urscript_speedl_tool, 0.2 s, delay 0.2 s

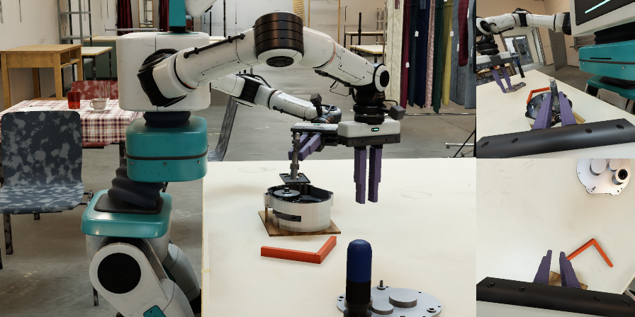R 277 400 1454, 0 100 -1, -93 -1 -37, 20. L 149 365 1736, -44 22 -87, -89 3 45, 16. Base. Camera 519, 0 21 98, 100 1 0

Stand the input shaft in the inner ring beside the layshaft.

speedl(in_tool([0.000, 0.000, 0.000, 0.00, 0.00, 0.00]), a=5) # right
rq_move(215) # right
speedl(in_tool([-0.030, -0.002, 0.011, 0.00, 0.00, 0.00]), a=5) # left
rq_move(237) # left
set_base([0.000, 0.000, 0.00])
